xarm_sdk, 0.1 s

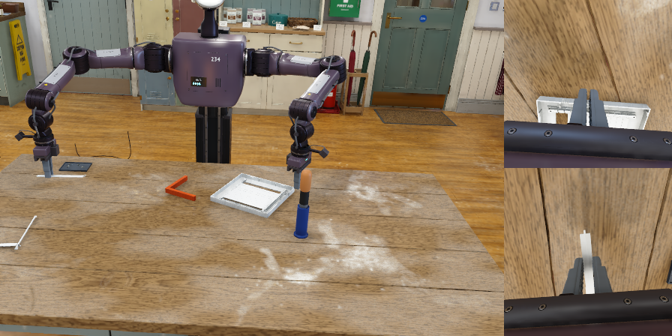R 438 -556 69, 0 -1 -100, -100 -9 0, 12. L 464 369 86, 0 0 -100, 90 -44 -1, 4. Base. Camera 2007 239 862, -91 -2 -42, -4 100 4
right.set_servo_cartesian([437.8, -555.6, 68.7, -180.0, -0.5, -84.8])
right.set_gripper_position(96)
left.set_servo_cartesian([463.7, 368.9, 86.5, -179.7, -0.1, 63.8])
left.set_gripper_position(27)
base.move(0.0, 0.0, 0.0)

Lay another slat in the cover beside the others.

right.set_servo_cartesian([438.1, -555.5, 81.8, -180.2, -0.4, -84.8])
right.set_gripper_position(63)
left.set_servo_cartesian([463.9, 368.7, 86.4, -179.8, -0.2, 63.7])
left.set_gripper_position(52)
base.move(0.1, 0.1, 0.0)
